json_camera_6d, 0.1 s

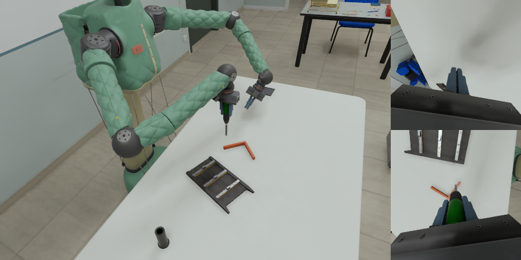R 150 -83 1221, 8 75 65, -88 -25 40, 31. L 322 -144 1581, -49 83 25, 85 52 -5, 2. Camera 1011, -8 -76 -65
{"right": {"position": [0.150, -0.083, 1.221], "rotation": [-0.463, 0.606, -0.647, -0.883, -0.251, 0.397], "gripper": 0.031}, "left": {"position": [0.322, -0.144, 1.581], "rotation": [0.172, -0.184, 0.968, 0.853, 0.518, -0.053], "gripper": 0.002}}

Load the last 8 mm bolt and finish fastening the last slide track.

{"right": {"position": [0.150, -0.081, 1.223], "rotation": [-0.462, 0.609, -0.645, -0.883, -0.249, 0.397], "gripper": 0.000}, "left": {"position": [0.301, -0.113, 1.543], "rotation": [0.213, -0.056, 0.976, 0.799, 0.585, -0.141], "gripper": 0.000}}
